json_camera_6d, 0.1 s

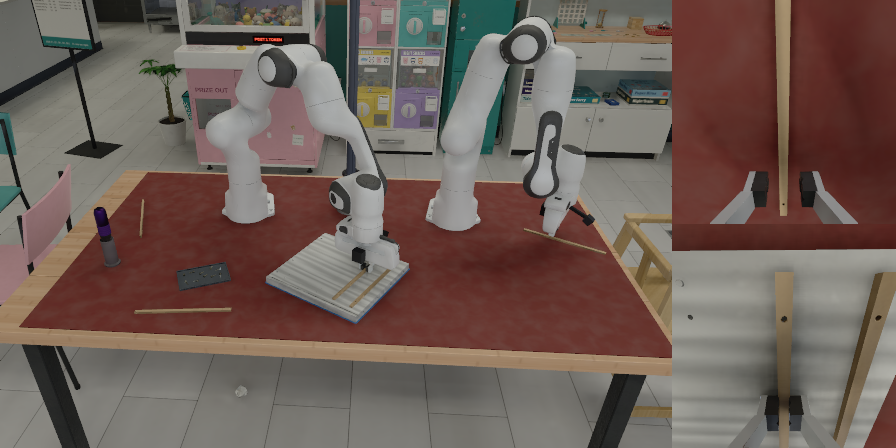R 88 125 1615, 0 86 52, 82 29 -49, 8. L 712 18 1794, 0 86 51, -56 43 -71, 26. Camera 973, 0 -86 -51
{"right": {"position": [0.088, 0.125, 1.615], "rotation": [0.573, -0.426, 0.701, 0.820, 0.295, -0.491], "gripper": 0.008}, "left": {"position": [0.712, 0.018, 1.794], "rotation": [0.829, 0.287, -0.480, -0.560, 0.425, -0.711], "gripper": 0.026}}

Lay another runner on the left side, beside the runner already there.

{"right": {"position": [0.086, 0.126, 1.617], "rotation": [0.571, -0.424, 0.703, 0.821, 0.295, -0.489], "gripper": 0.000}, "left": {"position": [0.712, 0.017, 1.794], "rotation": [0.829, 0.286, -0.481, -0.560, 0.424, -0.712], "gripper": 0.026}}
